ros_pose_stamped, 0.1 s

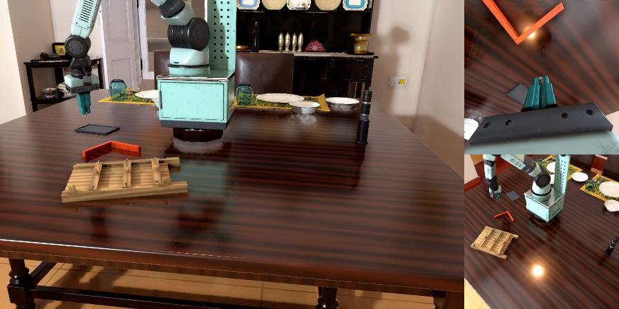R 197 -357 129, -15 -9 -98, 75 -65 -6, 6. Camera 1436 313 429, -94 -12 -33, -13 99 1
pose: {position: {x: 0.1966, y: -0.3565, z: 0.1291}, orientation: {x: 0.905, y: 0.415, z: -0.089, w: 0.010}}
gripper: {position: 0.0062}

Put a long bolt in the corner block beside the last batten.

pose: {position: {x: 0.2494, y: -0.3373, z: 0.1360}, orientation: {x: 0.822, y: 0.557, z: -0.110, w: 0.036}}
gripper: {position: 0.0002}
